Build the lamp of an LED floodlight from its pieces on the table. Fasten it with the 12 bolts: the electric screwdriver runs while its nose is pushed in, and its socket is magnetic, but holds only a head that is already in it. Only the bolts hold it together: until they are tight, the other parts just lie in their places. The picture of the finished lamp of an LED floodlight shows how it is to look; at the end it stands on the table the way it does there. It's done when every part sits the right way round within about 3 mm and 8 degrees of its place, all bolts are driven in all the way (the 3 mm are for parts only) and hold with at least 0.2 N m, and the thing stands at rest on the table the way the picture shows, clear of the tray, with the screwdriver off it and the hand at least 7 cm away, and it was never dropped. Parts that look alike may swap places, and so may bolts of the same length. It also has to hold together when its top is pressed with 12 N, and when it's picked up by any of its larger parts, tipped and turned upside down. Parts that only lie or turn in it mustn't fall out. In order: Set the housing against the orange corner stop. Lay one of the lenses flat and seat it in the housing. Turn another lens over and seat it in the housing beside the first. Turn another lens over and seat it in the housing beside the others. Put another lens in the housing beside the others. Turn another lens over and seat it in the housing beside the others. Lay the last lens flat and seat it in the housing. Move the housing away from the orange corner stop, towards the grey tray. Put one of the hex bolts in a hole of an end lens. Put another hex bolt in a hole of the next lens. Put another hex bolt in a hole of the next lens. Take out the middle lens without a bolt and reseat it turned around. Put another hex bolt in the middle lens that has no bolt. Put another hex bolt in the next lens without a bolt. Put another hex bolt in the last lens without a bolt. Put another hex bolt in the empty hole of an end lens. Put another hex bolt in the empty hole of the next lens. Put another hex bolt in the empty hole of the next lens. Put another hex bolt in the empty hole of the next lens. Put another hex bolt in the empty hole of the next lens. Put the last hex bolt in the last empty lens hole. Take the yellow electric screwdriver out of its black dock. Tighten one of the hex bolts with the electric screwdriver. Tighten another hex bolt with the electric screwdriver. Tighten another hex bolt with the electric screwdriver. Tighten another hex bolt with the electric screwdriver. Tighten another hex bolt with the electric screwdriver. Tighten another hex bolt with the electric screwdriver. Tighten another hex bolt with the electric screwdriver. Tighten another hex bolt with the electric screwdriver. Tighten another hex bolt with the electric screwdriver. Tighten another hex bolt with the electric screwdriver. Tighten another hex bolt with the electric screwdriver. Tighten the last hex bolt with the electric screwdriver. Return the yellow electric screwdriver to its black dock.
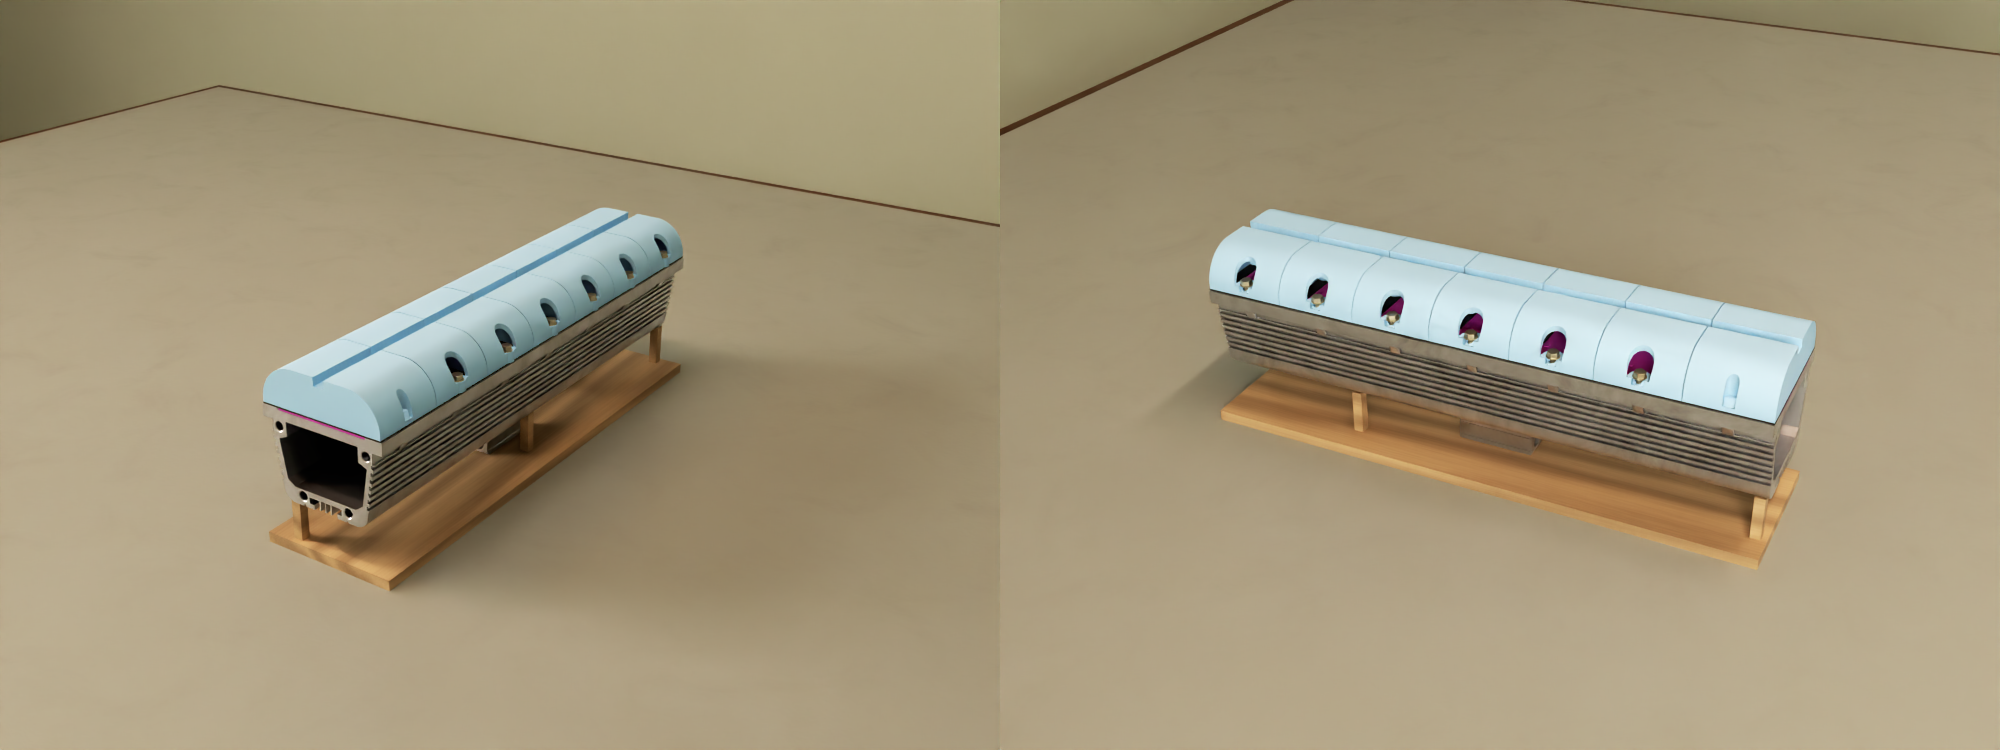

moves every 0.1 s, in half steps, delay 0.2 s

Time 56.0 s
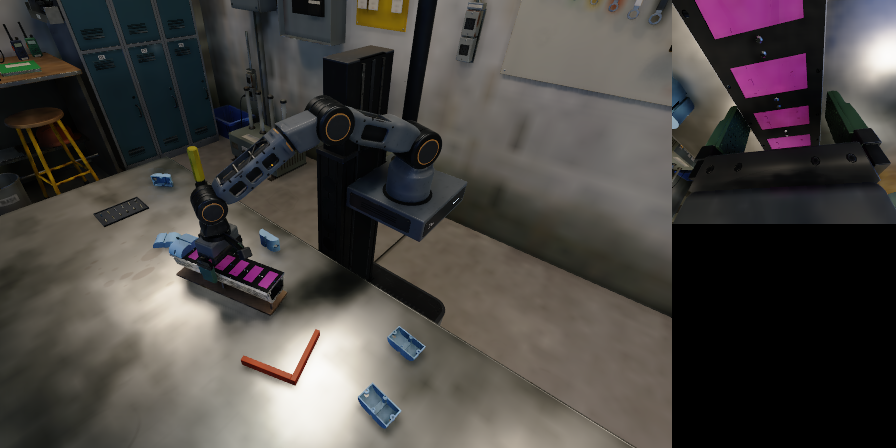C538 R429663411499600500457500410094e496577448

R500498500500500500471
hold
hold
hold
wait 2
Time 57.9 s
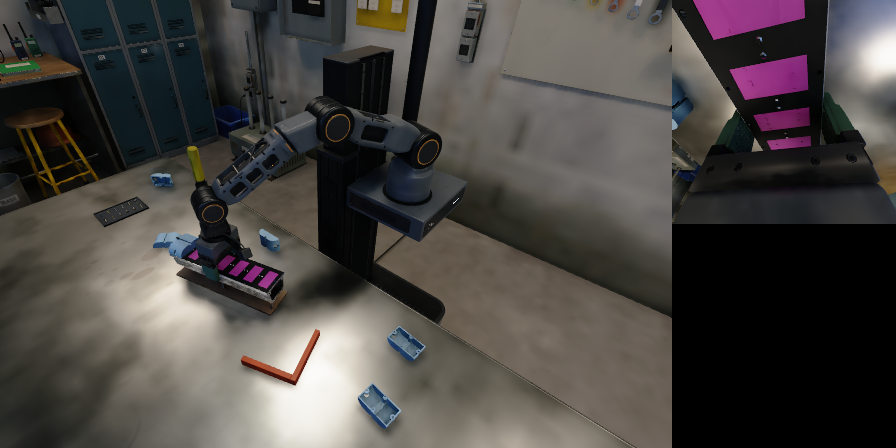C538 R429663411499600501457500410077e496577448

R504450498500498500500
R512454495500494500500
R525470492498486500500
R543486486500478500500
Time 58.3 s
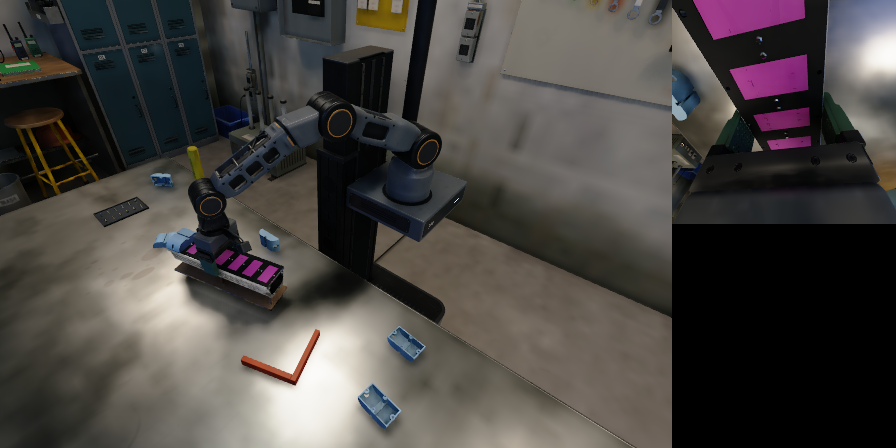C538 R430656410499600501459500409077e498573449

R556492480500470500500
R564494476500466500500
R568496477500464498500
R568496475500464498500
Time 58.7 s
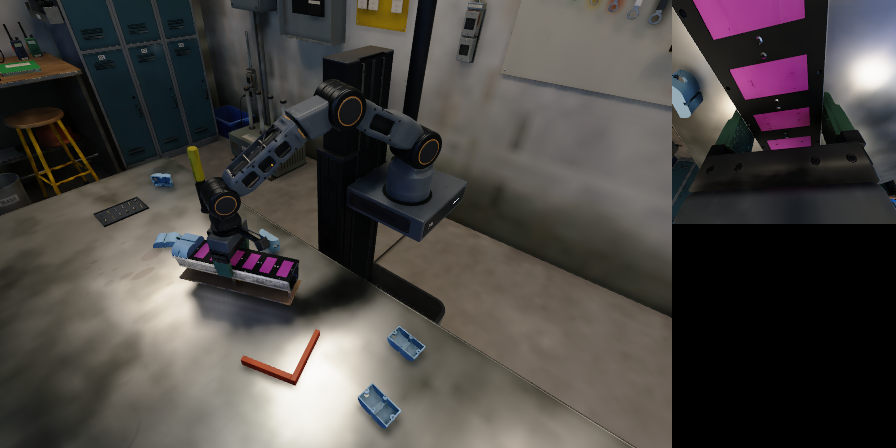C538 R441655406498600500480500402077e504565447

R566494476500466500500
R566494476500466500500
R568494475500464498500
R568494475500464498500
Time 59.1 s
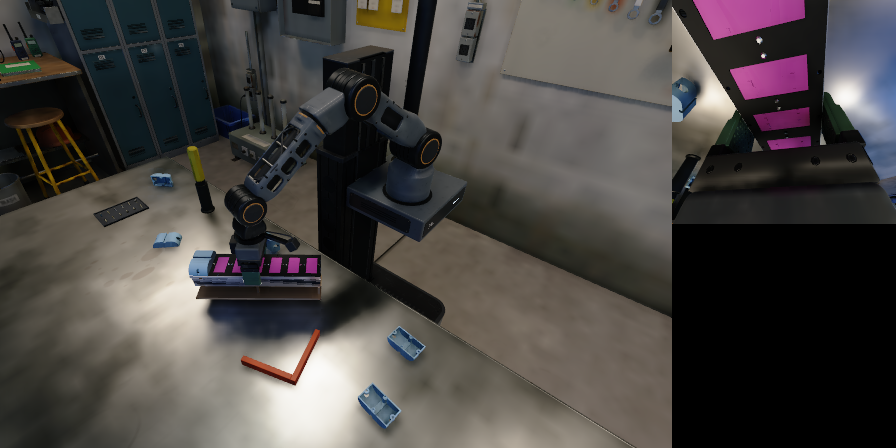C538 R456656400498600500508500400077e512559445

R566494476500466500500
R564496476500468500500
R552498479500472498500
R537504486500480498500
